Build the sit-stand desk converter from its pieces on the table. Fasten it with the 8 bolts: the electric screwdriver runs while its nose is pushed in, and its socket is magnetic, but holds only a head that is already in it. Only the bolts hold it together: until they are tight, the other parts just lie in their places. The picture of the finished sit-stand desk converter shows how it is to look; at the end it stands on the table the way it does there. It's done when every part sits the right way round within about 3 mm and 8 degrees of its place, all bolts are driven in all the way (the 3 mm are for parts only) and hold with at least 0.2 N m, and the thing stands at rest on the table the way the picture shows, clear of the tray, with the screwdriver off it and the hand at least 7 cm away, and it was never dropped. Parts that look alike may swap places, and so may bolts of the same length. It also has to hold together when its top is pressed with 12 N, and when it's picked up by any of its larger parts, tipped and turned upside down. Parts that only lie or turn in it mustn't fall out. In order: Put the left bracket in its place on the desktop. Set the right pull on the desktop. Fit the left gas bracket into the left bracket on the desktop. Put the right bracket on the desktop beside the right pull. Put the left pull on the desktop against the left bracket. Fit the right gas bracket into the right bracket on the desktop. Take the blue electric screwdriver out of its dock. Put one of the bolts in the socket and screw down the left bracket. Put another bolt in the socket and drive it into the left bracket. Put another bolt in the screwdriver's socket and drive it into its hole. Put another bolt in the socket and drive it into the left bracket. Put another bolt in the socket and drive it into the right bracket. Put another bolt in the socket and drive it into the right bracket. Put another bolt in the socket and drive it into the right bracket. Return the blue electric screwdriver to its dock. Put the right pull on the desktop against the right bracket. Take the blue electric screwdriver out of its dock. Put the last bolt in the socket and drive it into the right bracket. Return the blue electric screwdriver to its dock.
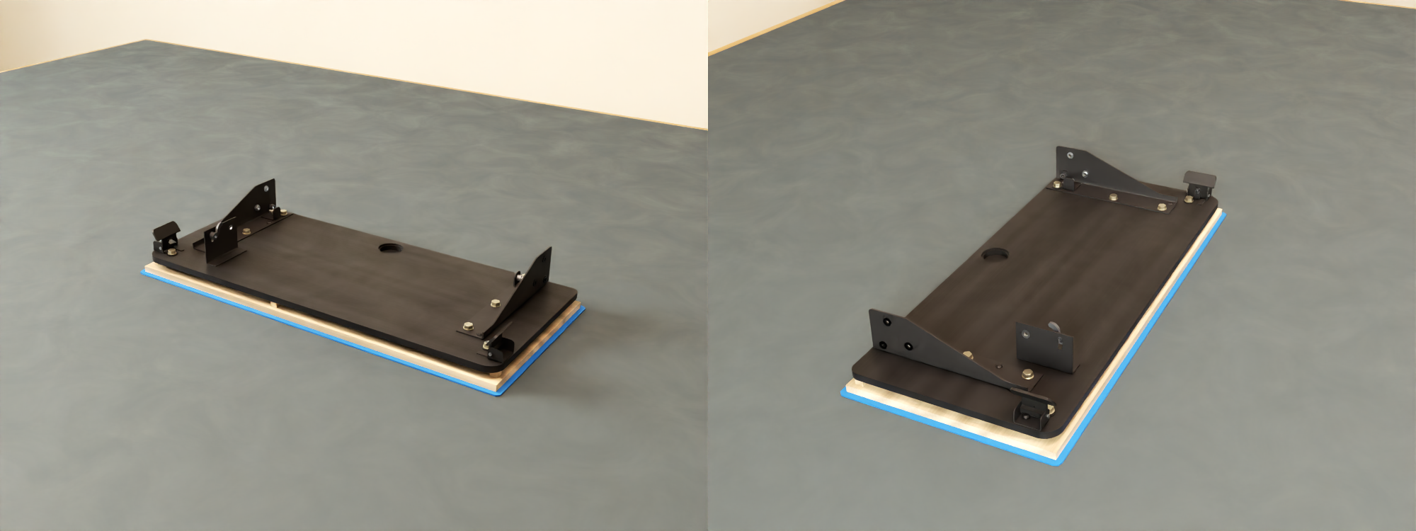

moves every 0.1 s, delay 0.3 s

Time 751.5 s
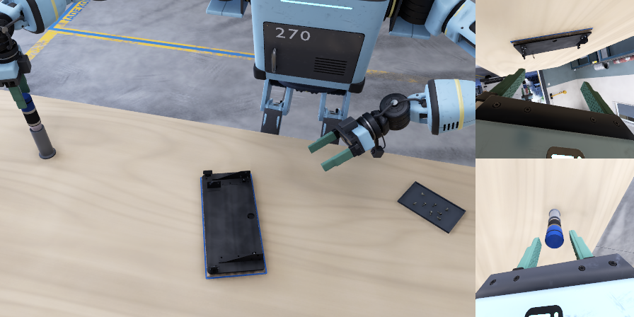C546 R360687488500600500481500598056e409630548 L549696445415543470511458410110e668645455

R500519500
R501513500
R501508500
R500505500
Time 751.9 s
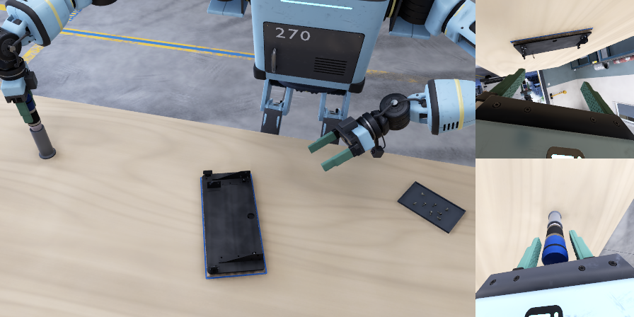C546 R361699488500600500481500598056e409633547 L549696445415543470511458410110e668645455

hold
hold
R500500500500500500460
R500500500500500500460
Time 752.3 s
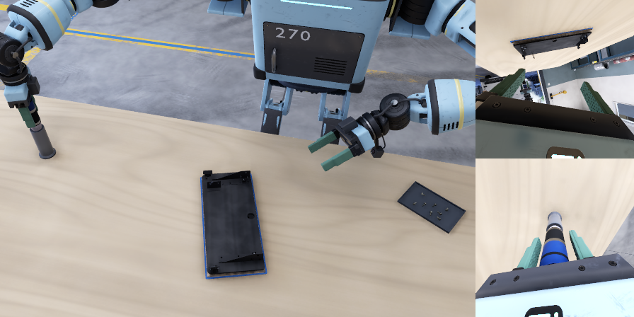C546 R361702488500600500481500598056e409634546 L549696445415543470511458410110e668645455

R500500500500500500460
R500500500500500500490
R500500500500500500490
R500500500500500500490
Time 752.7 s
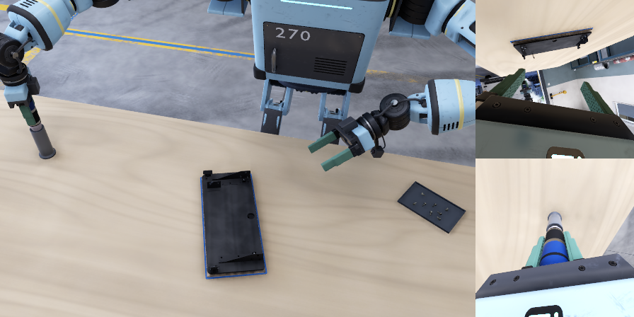C546 R361702488500600500481500598035e409634546 L549696445415543470511458410110e668645455

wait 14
R500499500 L502500500501500499496
R500497500 L506501499503499498500
R500492500 L512503498505498497496
R500484500 L521504497508496494496
R501475500 L529504496512494491496
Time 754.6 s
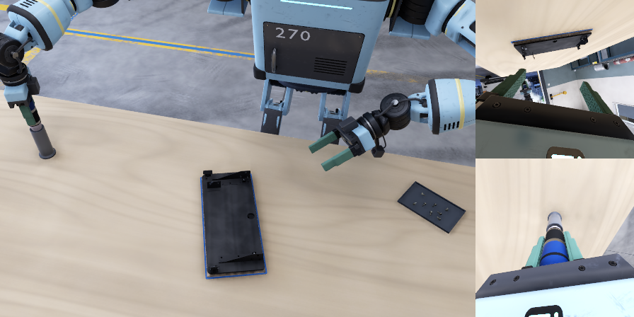C546 R361702488500600500481500598035e409634546 L550696445415544470511459409106e668645455

R500469501 L537506496515493489496
R500465501 L543508496517491487496
R500462501 L545509496517490486496
R500463501 L545508497516490486496e509465513
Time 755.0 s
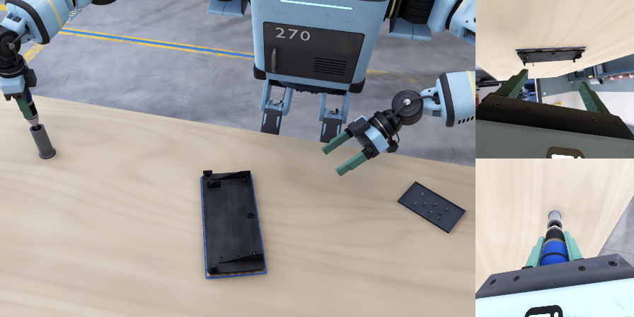C546 R361692488500600500481500598035e409632548 L563699443424559472515474404098e674633459

R500471501 L543507496515489487496e512479516
R500477500e500495498 L541507496513489487496
R500483500 L544509496513488486496e517504521
R500486499 L548507495513487485496e519512524
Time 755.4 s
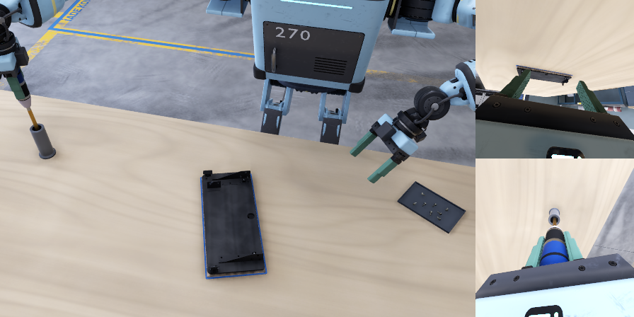C546 R361678488500600500481500598035e409629548 L580701442440576478525491404090e677621463

R501495500e500498498 L551510498514486483496e516518521
L550505495513485483496e511515517
L549506495512485483496e507510511
R500501500 L547509496510485483496
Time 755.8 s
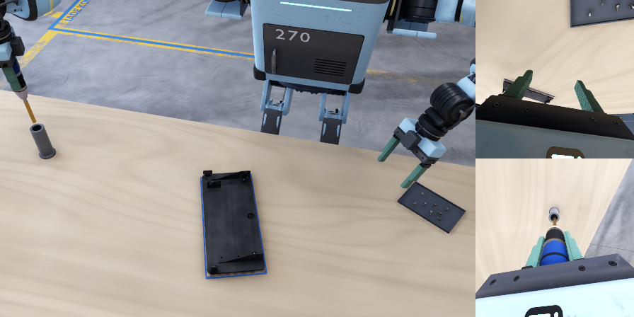C546 R361672489500600501481499598035e409628547 L602705440464592486545504411082e687624475

L540505496507487484496e502506503
Re500496500 L533503497506489487496
L525503498504492490496e500504500
Re500497500 L516501497502495493496
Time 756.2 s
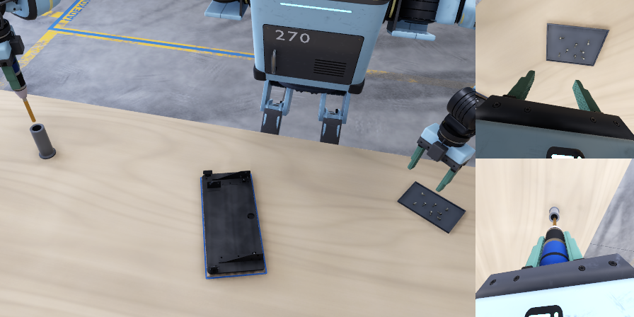C546 R360672488500600500481500598035e409629547 L620707438486599495563505422074e689627479

L509503500502497496496e500506500
Re500496501 L503499498500499499496
L502502501500500499496
L500498499499500500496
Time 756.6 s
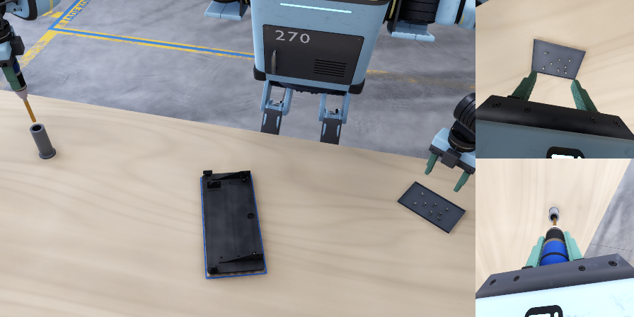C546 R360672488500600500481500598035e409628547 L629708437500600500571500430066e689628479

L500501501501500500496
L500500500500500500496
L500500499500500500496
L500500500500500500496
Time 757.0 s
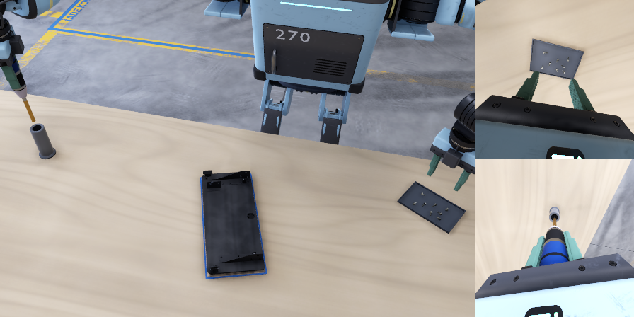C546 R360672488500600500481500598035e409628547 L629708437500600500571500430058e689628479

L500500500500500500496
L500500500500500500496
L501500500500500500496
L501500500500500500496
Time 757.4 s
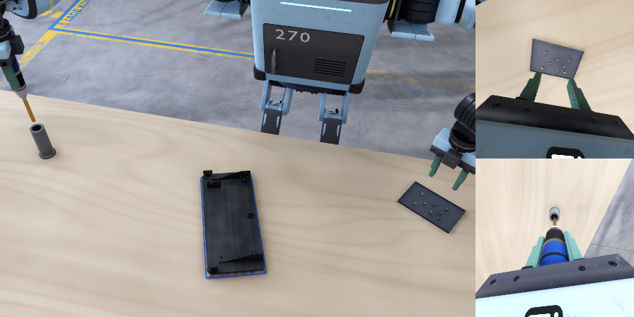C546 R360672488500600500481500598035e409628547 L629708437500600500571500430050e689628479

L500500500500500500496
L500500500500500500496
L500500500500500500496
L500500500500500500496
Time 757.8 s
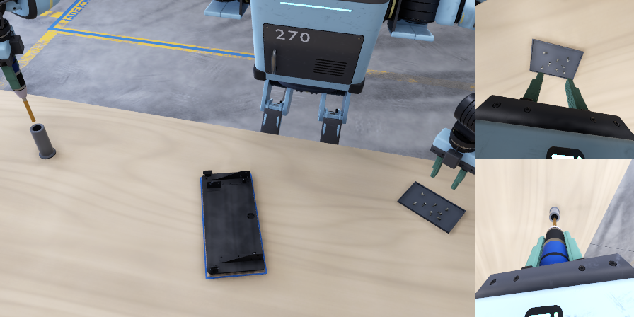C546 R360672488500600500481500598035e409628547 L629708437500600500571500430042e689628479

L500501500500500500496
L500501501500500500496
L500500501500500500496
L501500500500500500496
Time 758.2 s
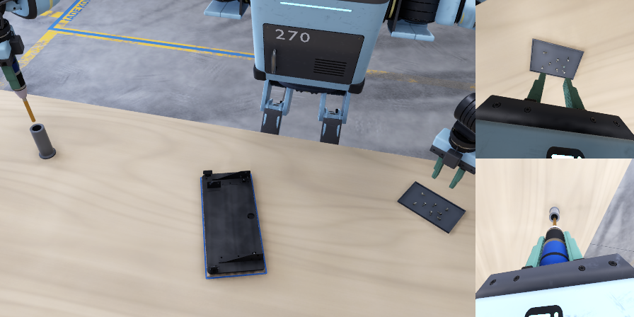C546 R360672488500600500481500598035e409628547 L629708437500600500571500430034e689628479

L501500500500500500496
L500500500500500500496
L500500500500500500496
L500500500500500500496
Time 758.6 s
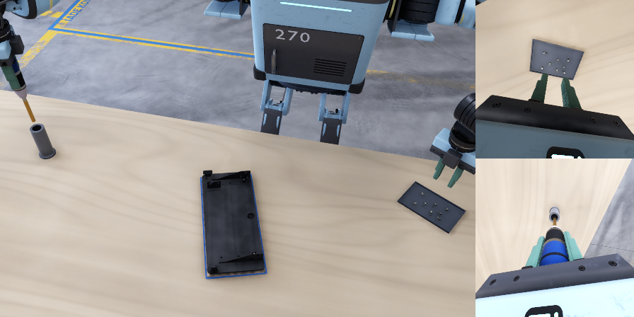C546 R360672488500600500481500598035e409628547 L629708437500600500571500430026e689628479

L500500500500500500496
L500500500500500500496
L500500500500500500496
hold
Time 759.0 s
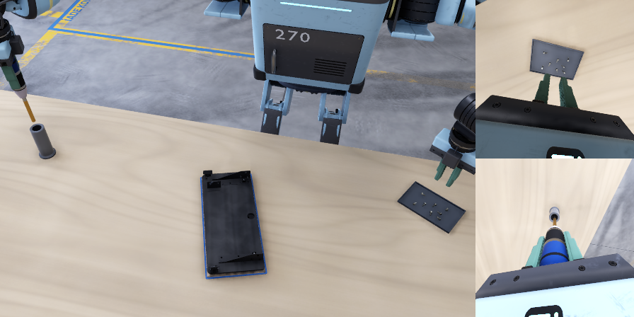C546 R360672488500600500481500598035e409628547 L629708437500600500571500430018e689628479

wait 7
L501500500500500500503
L501501500500497500500
L500502501499494500496
L499504502498489499500e501505501
